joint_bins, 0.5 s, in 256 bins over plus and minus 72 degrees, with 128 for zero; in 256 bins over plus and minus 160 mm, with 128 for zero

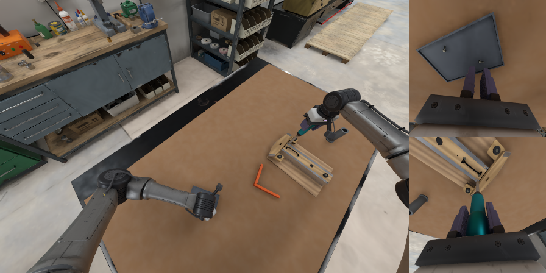R joints 75 57 -79 71 82 -84 13, 592 -486 234, 3 0 -100, -1 100 0, 34. L joints 51 18 -103 116 -135 87 53, 261 1 42, 0 0 -100, -78 -63 0, 14. Torso joints 394. Base. Head 0 60. Camera 227 0 767, 50 0 -87, 0 -100 0

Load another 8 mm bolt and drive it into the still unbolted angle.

127 128 128 128 128 129 128 0 128 128 128 128 128 128 128 39 128 128 128 128 128 128
